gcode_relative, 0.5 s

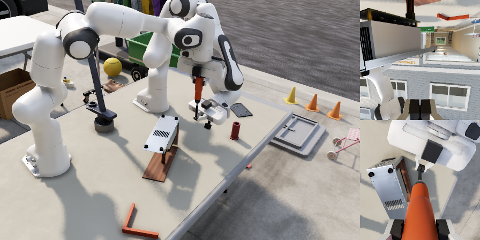R 473 132 382, 1 1 -100, 98 20 1, 35. L 477 143 194, -17 -97 -20, 99 -17 0, 2. Camera 1164 -1007 1012, -48 70 -53, 80 59 6

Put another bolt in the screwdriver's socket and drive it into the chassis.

T1 G91 G1 X0.0 Y0.0 Z0.0 A0.0 B0.0 C0.0 S0.0
T2 G91 G1 X-0.1 Y0.4 Z-1.0 A0.0 B0.0 C0.0 S16.7
